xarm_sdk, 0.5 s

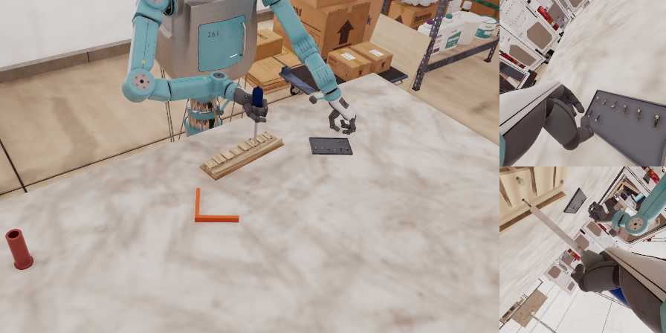R 523 -90 175, 94 -34 -5, 34 94 -1, 0, tips 37 63 103, 19 34 73, 6 33 72. L 595 231 44, -1 0 -100, -88 -48 0, 3, tips 18 -34 106, 18 -60 108, 6 -44 74. Base. Camera 1548 -922 1060, -61 47 -64, 57 82 6
right.set_servo_cartesian([522.6, -90.1, 175.5, -165.5, 87.1, 174.8])
right.set_gripper_position(0)
right.move_thumb(36.7, 63.1, 102.8)
right.move_index(19.3, 33.8, 73.3)
right.move_middle(5.6, 32.8, 72.2)
left.set_servo_cartesian([595.1, 230.7, 43.7, 179.7, 0.2, -61.1])
left.set_gripper_position(23)
left.move_thumb(17.8, -34.2, 106.3)
left.move_index(18.1, -60.0, 107.7)
left.move_middle(6.4, -43.6, 74.1)
base.move(0.0, 0.0, 0.0)

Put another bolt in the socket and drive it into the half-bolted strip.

right.set_servo_cartesian([522.8, -89.2, 172.7, -167.2, 86.7, 173.1])
right.move_thumb(34.5, 65.6, 102.0)
right.move_index(21.5, 46.7, 56.1)
right.move_middle(6.1, 43.8, 57.2)
left.set_servo_cartesian([595.0, 230.7, 43.9, 179.7, 0.2, -61.1])
left.set_gripper_position(21)
left.move_thumb(18.1, -34.8, 106.8)
left.move_index(18.6, -59.7, 108.1)
left.move_middle(6.4, -43.8, 73.9)
